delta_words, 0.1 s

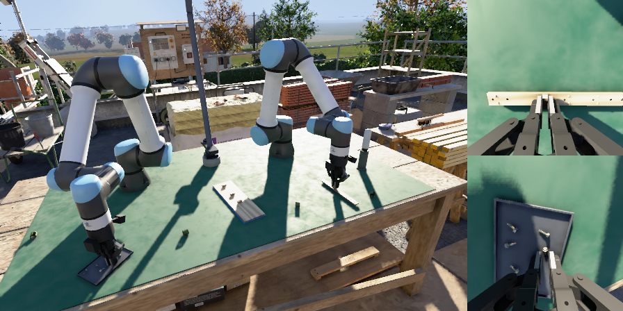R -434 647 626, 0 100 1, 96 1 -29, 10. L 426 636 1010, 1 100 1, 37 0 -93, 7. Camera 676, -2 43 90, 100 5 0

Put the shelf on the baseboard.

R right 0 close 10 L up 3 tipaway 0 close 7
